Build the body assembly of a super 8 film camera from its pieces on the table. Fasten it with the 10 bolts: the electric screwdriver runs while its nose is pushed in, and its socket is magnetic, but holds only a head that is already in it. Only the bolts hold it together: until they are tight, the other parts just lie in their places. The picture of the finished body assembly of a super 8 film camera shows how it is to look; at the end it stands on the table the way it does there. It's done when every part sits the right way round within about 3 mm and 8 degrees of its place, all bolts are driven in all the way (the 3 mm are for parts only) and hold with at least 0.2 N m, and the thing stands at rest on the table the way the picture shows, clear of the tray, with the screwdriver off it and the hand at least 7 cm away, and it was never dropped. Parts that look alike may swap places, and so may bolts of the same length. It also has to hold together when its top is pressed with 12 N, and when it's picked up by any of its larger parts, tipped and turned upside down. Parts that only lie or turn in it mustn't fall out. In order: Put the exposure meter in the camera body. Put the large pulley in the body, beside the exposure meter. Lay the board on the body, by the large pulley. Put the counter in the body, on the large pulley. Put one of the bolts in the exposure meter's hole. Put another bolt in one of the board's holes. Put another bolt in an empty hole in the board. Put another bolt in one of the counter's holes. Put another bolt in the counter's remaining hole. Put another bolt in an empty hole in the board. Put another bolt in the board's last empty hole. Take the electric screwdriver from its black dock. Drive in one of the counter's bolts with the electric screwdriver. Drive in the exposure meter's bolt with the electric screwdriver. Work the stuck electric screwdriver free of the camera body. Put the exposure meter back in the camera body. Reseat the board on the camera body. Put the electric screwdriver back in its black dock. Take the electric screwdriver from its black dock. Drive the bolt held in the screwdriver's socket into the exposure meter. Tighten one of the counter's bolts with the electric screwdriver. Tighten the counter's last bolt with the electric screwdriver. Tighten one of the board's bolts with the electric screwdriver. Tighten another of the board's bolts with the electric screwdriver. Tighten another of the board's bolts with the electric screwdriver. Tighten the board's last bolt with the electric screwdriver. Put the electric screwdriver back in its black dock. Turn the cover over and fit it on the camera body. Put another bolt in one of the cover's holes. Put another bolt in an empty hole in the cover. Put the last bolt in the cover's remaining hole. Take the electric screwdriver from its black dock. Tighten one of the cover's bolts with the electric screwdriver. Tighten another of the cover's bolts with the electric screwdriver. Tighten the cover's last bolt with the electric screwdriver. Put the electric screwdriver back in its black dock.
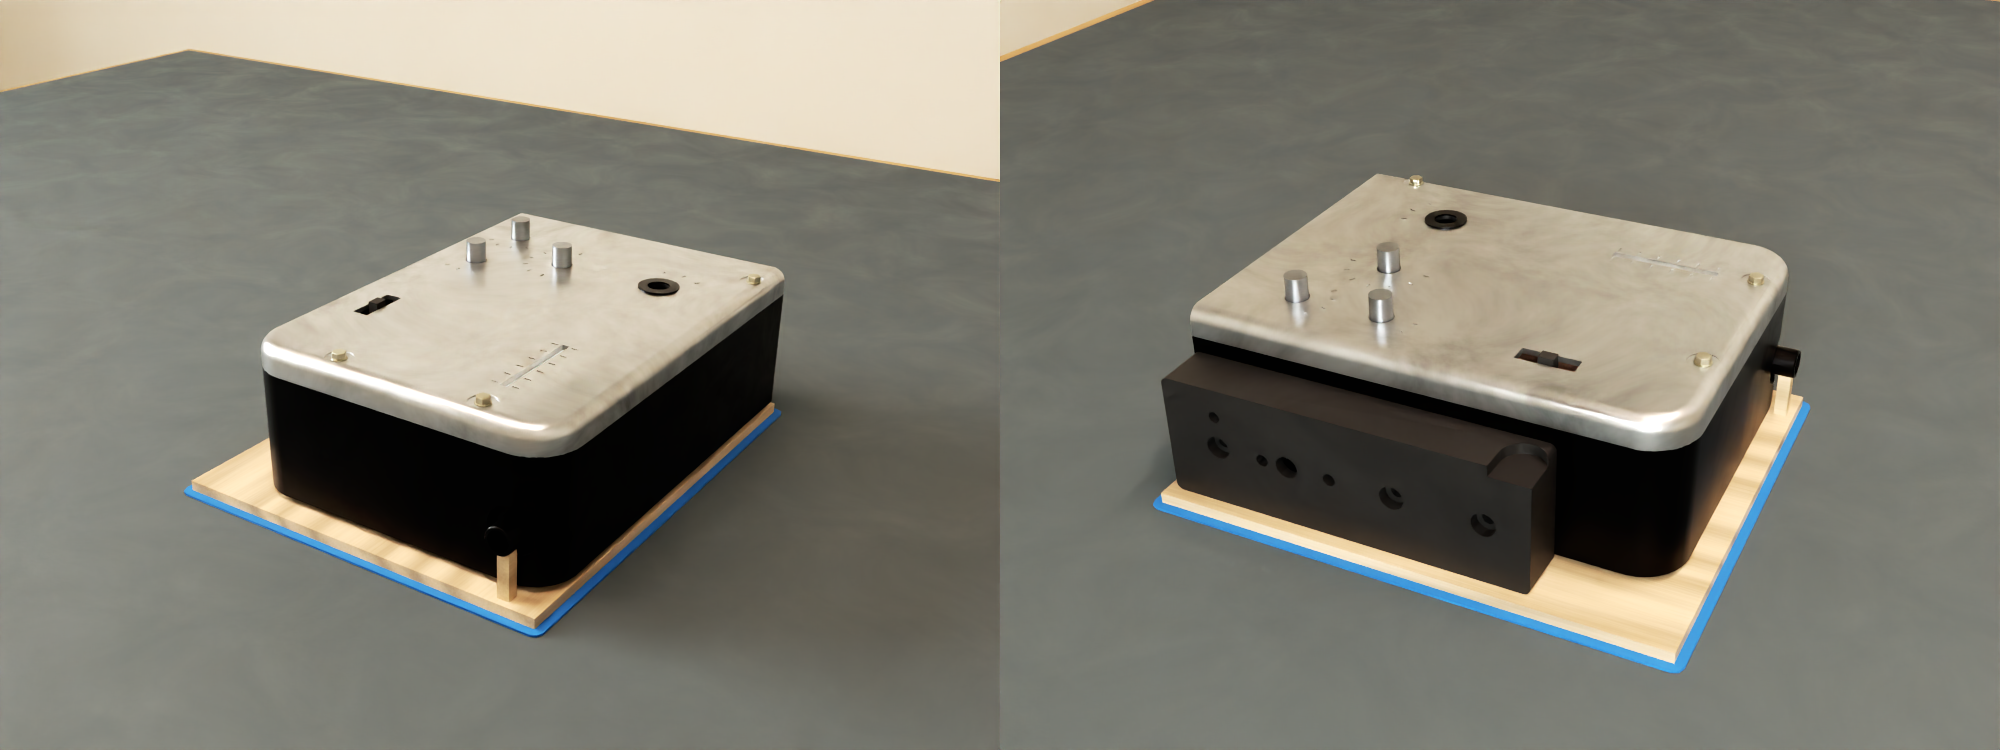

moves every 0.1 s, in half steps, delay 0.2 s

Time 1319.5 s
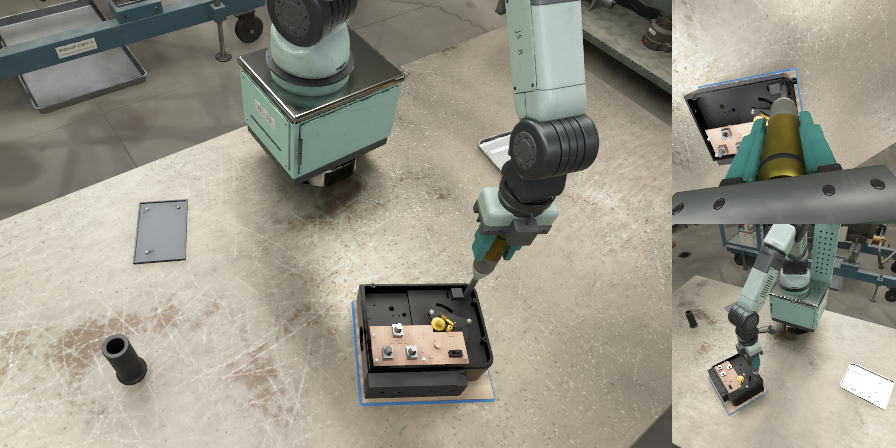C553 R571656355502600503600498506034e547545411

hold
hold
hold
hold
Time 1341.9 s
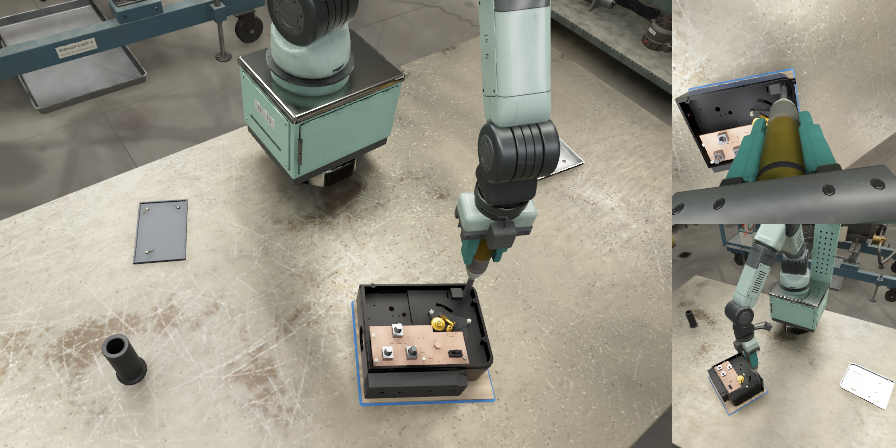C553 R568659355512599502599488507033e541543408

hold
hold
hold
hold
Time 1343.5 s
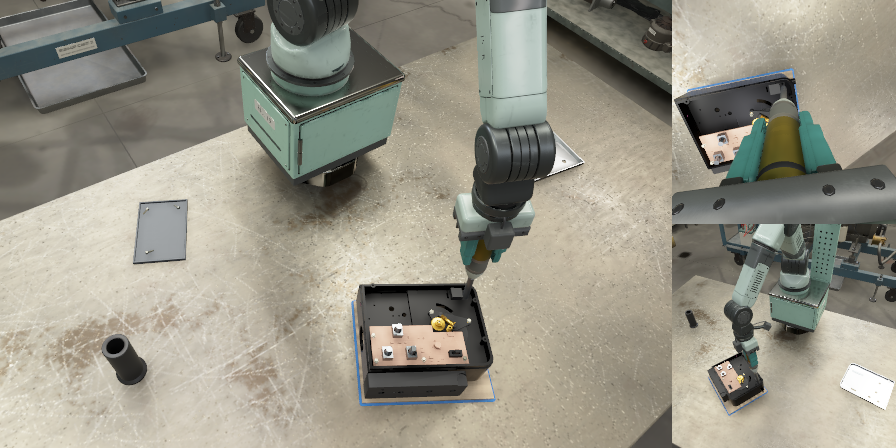C553 R567659355512599502599487506033e541542408

hold
hold
hold
hold
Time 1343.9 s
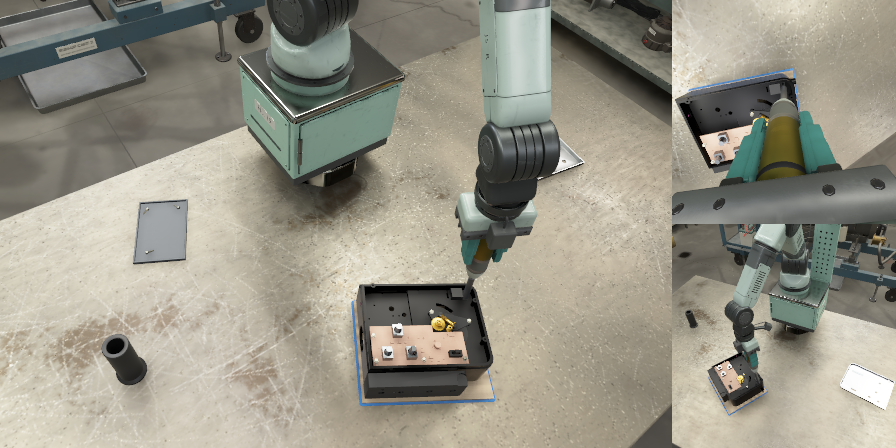C553 R567659355513599502599487506033e541542408

hold
hold
hold
hold
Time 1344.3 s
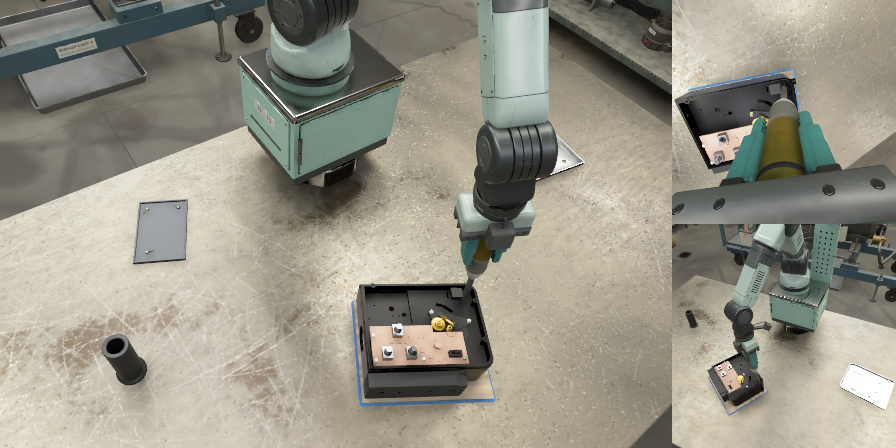C553 R567659355513599503599487506033e541542408

hold
hold
hold
R501508502501500490490
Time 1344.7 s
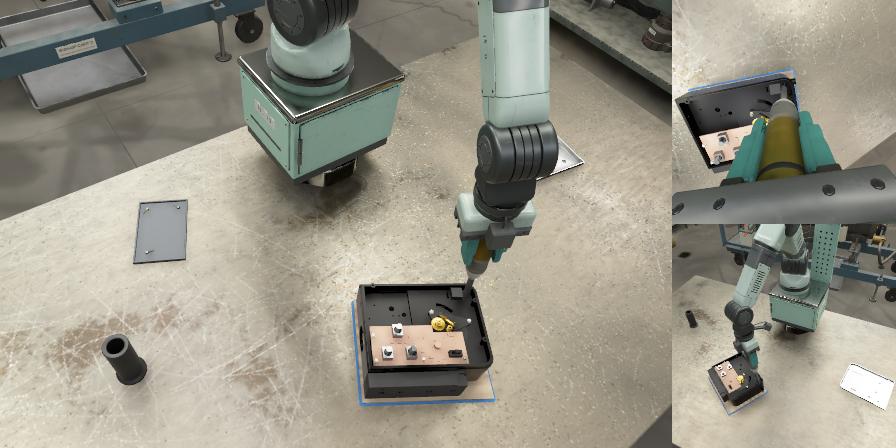C553 R567659355513599502599486506032e540542407

R501510502501500490467
R501506502
hold
hold
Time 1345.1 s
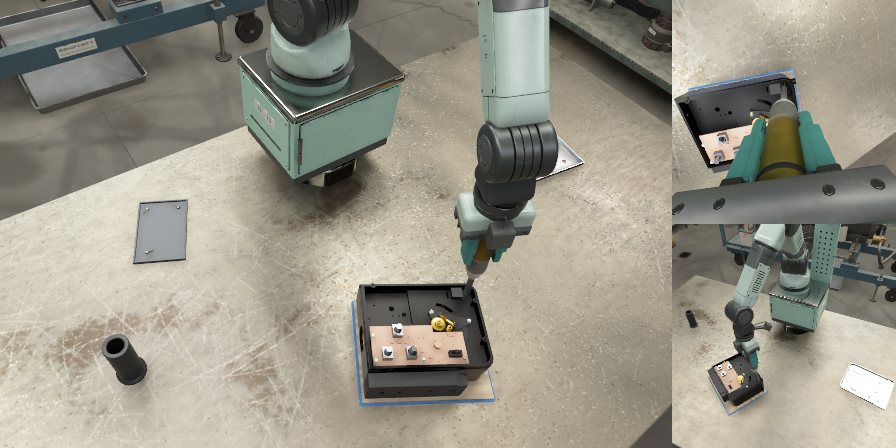C553 R567659355513599502599487507033e540542408

hold
hold
hold
hold
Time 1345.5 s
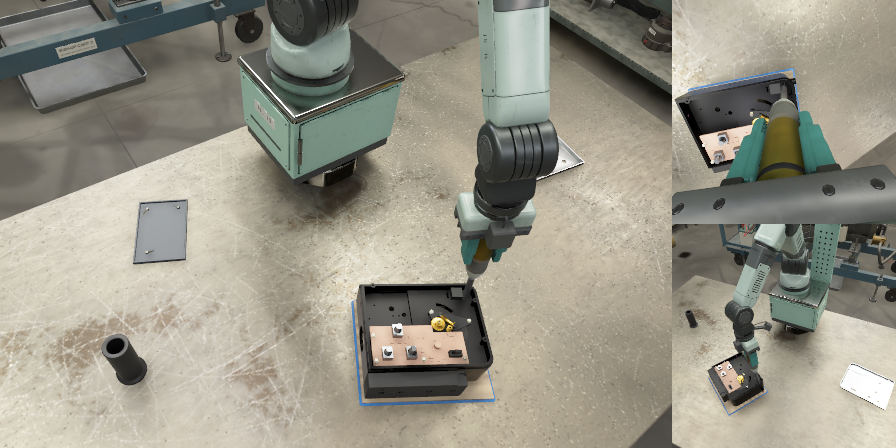C553 R567659355513599502599487507033e541542408

hold
hold
R500508500
hold
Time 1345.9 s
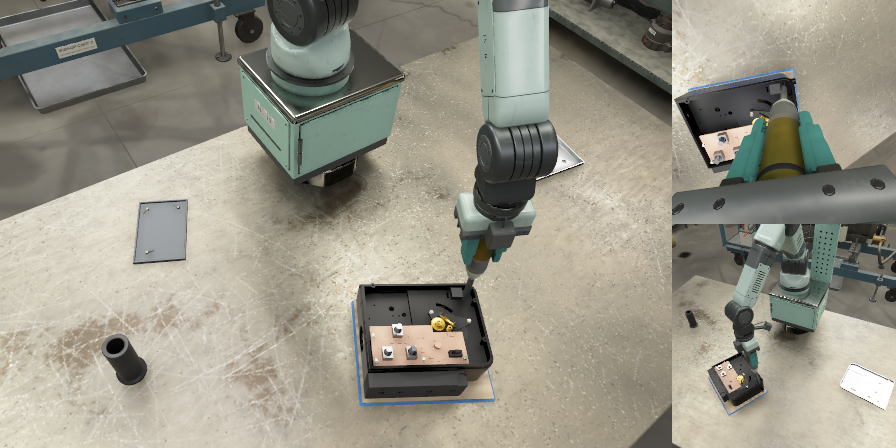C553 R567659355512599502599487507032e541542408

hold
hold
hold
hold
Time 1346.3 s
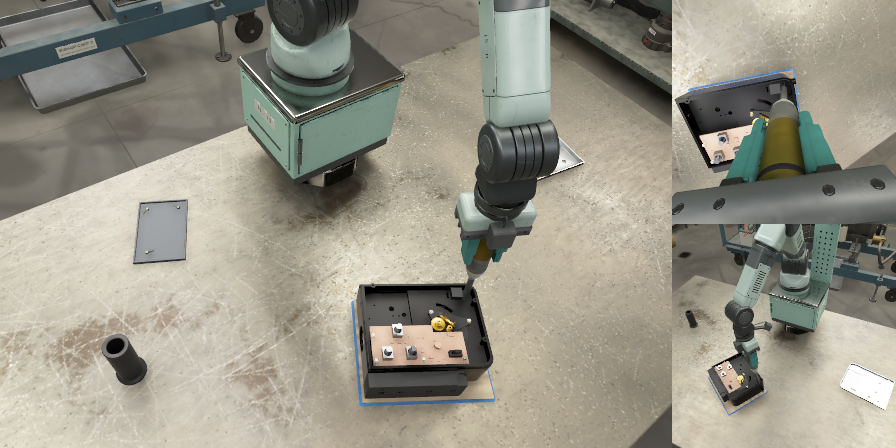C553 R567659355513599502599487507032e541542408

hold
hold
hold
hold
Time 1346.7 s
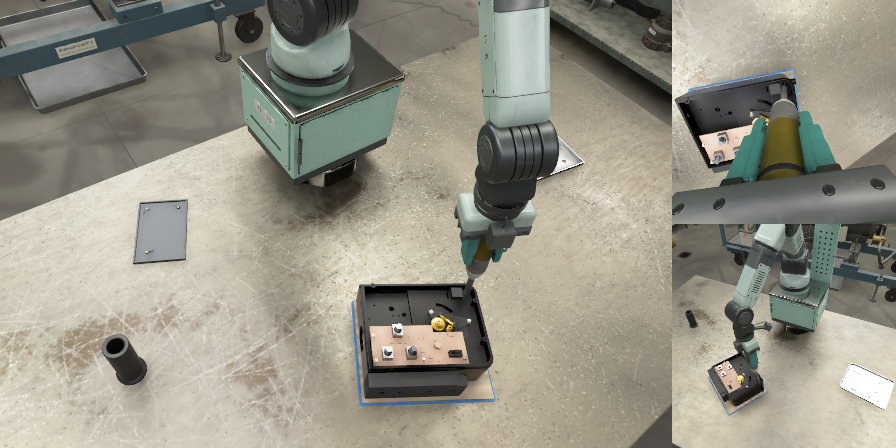C553 R567659355513599502599487507033e541542408

hold
hold
hold
hold
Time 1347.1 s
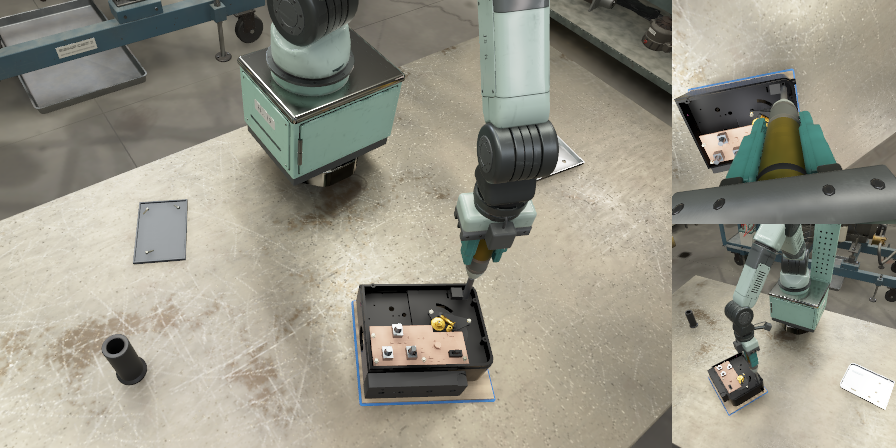C553 R567659355513599502599487507033e541543408

hold
hold
hold
hold
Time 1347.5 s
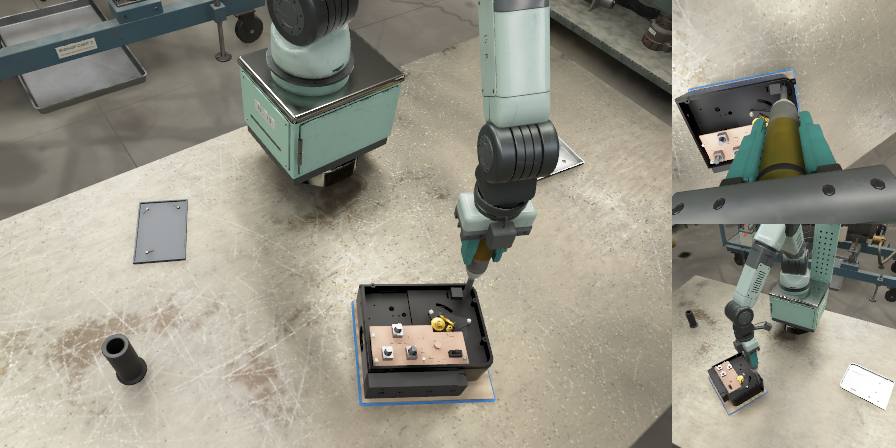C553 R567659355513599502599487507033e541542408

hold
hold
hold
hold
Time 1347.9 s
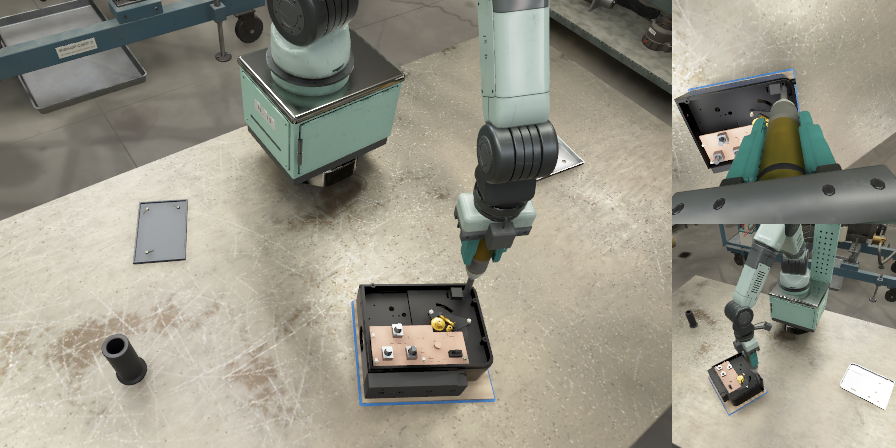C553 R567659355513599502599487507033e541542408

hold
hold
hold
hold
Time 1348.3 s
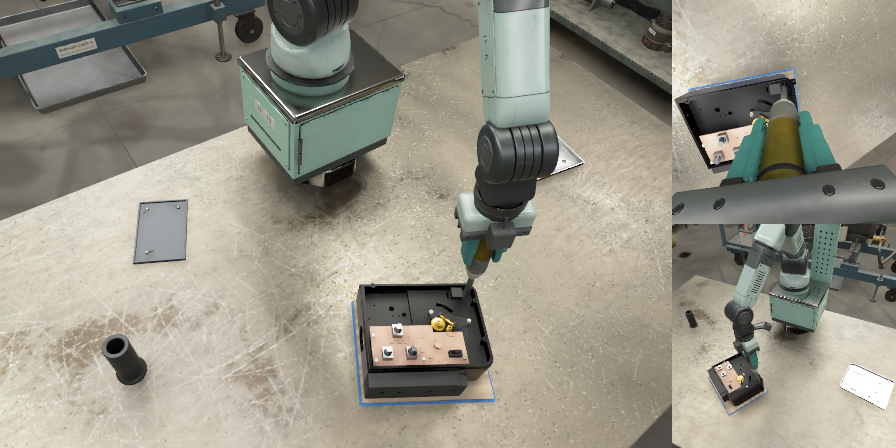C553 R567659355513599503599487507033e541543408

hold
hold
hold
hold
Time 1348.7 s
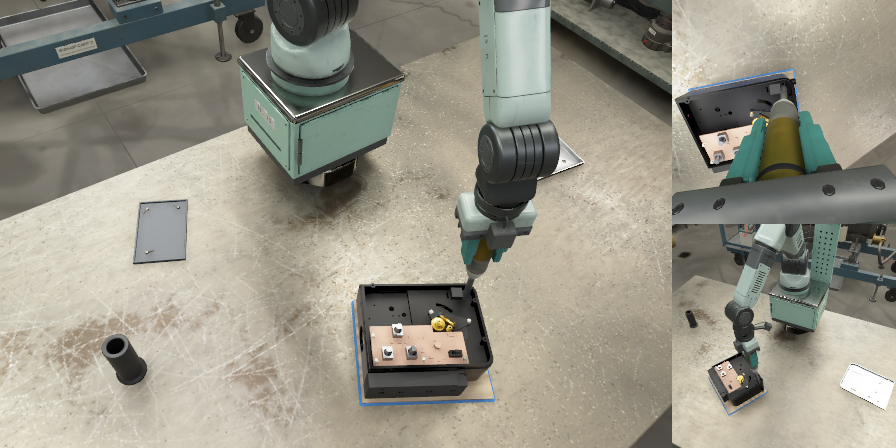C553 R567659355513599502599487507033e541542408

hold
hold
hold
hold
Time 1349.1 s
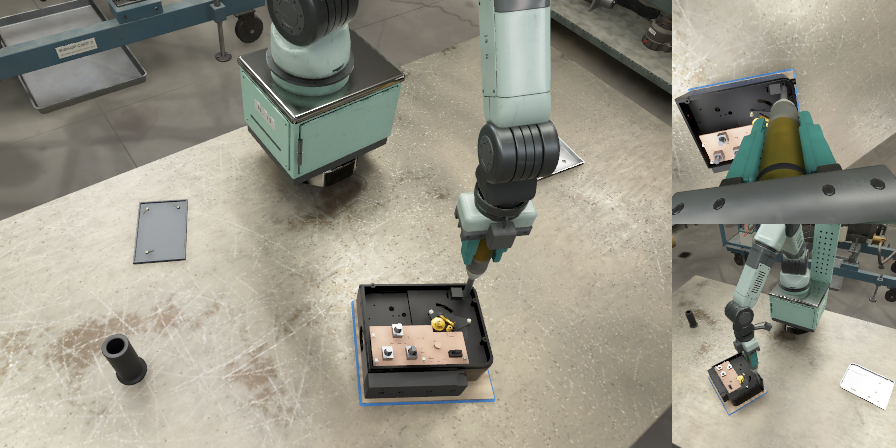C553 R567659355513599502599487507033e541543408

hold
hold
hold
hold
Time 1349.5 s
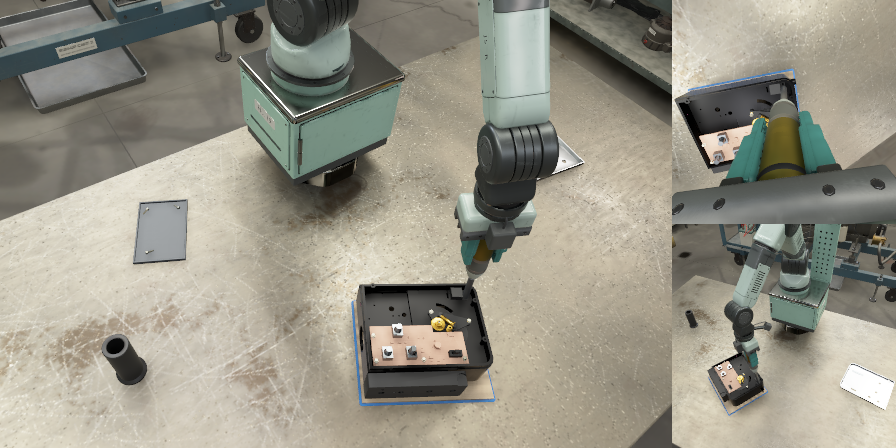C553 R567659355513599503599487507033e541543408

hold
hold
hold
hold
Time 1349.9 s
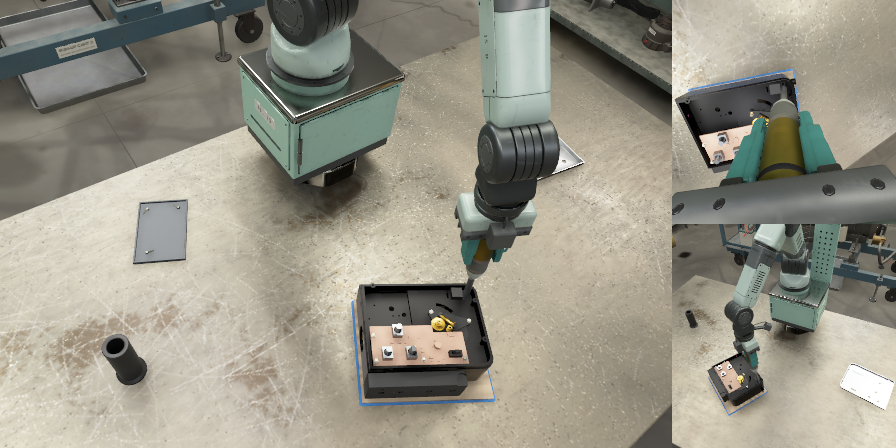C553 R567659355513599503599487507033e541543408

hold
hold
R501508502
hold
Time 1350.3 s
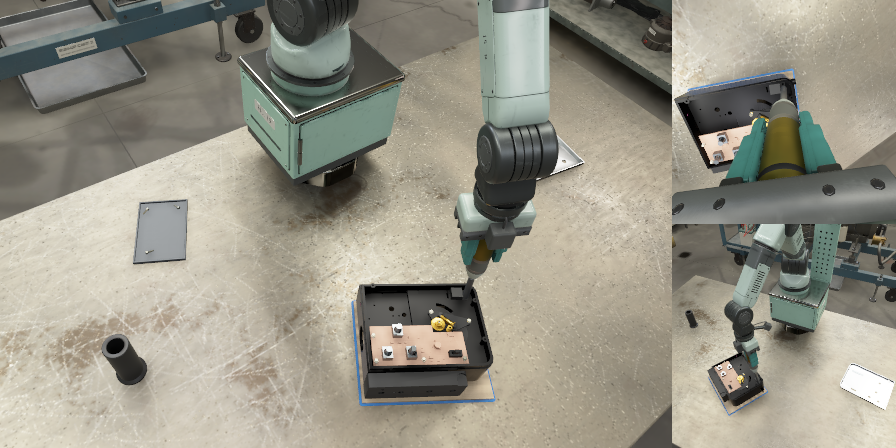C553 R567659355513599503599487507033e540542408

hold
hold
hold
hold
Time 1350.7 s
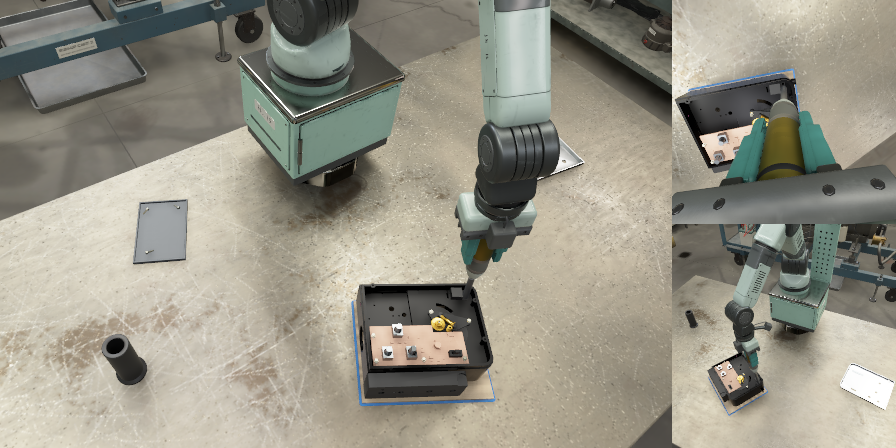C553 R567659355513599502599487507033e541542408

hold
hold
hold
hold
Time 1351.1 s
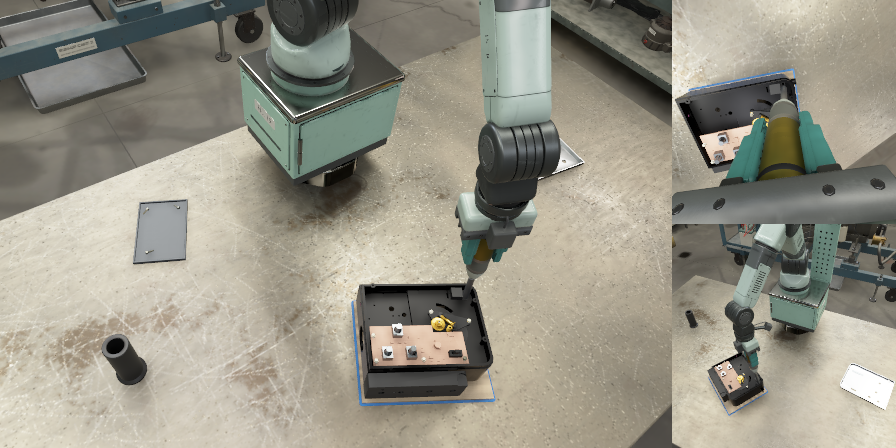C553 R567659355512599502599487507033e541543408

hold
hold
hold
hold
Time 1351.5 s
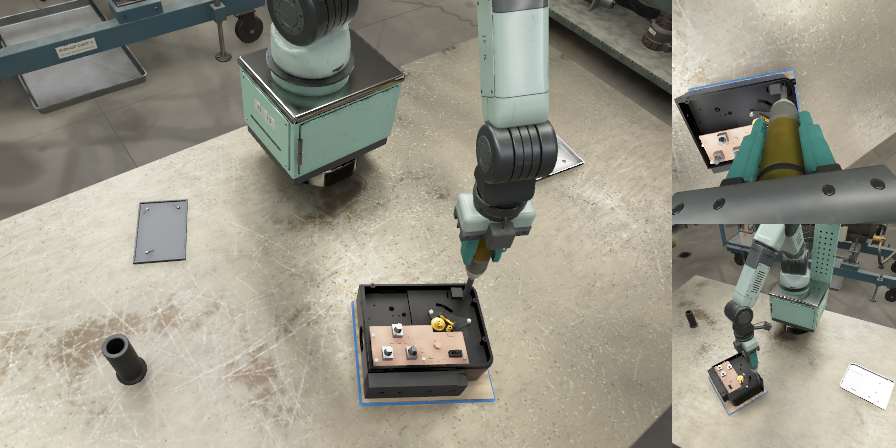C553 R567659355513599503599487507033e540542408

hold
hold
hold
hold
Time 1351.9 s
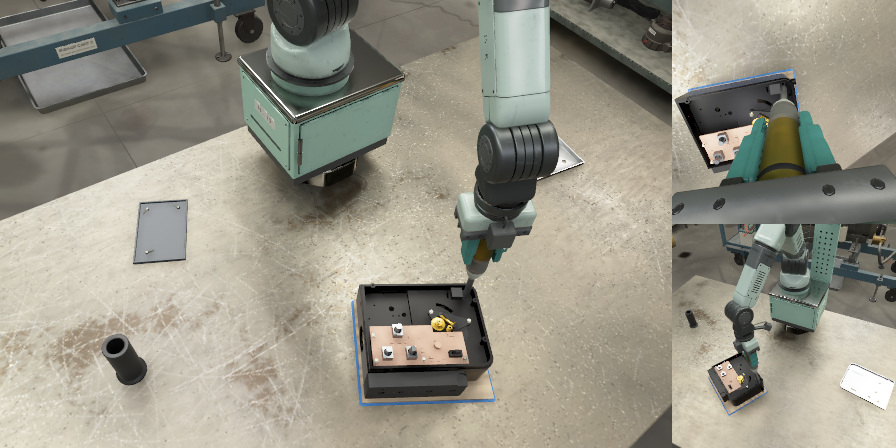C553 R567659355513599503599487507033e541543408

hold
hold
hold
hold
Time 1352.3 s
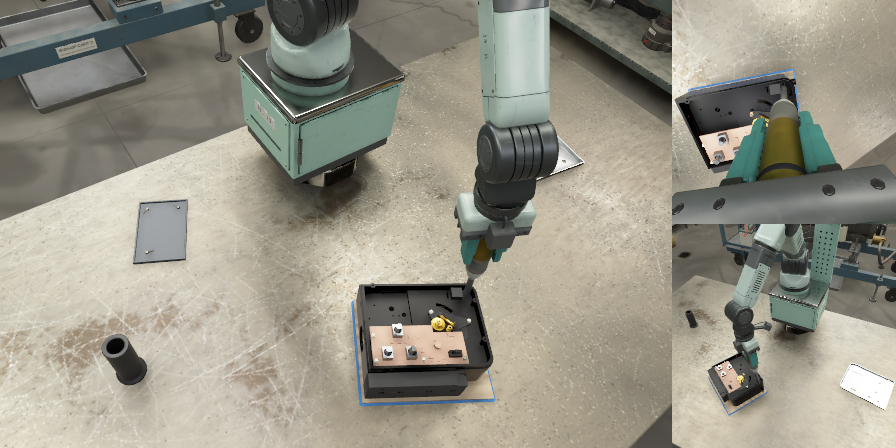C553 R567659355513599503599487507032e541542408

hold
hold
hold
hold
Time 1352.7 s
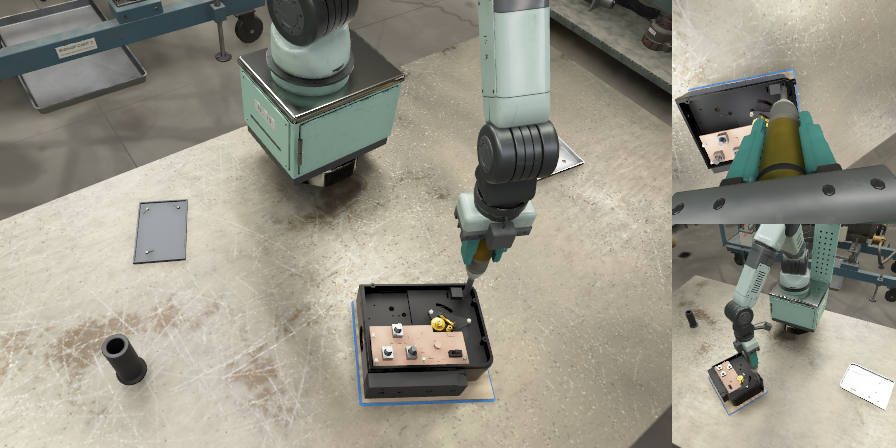C553 R567659355513599503599487507032e541543408

hold
hold
hold
hold
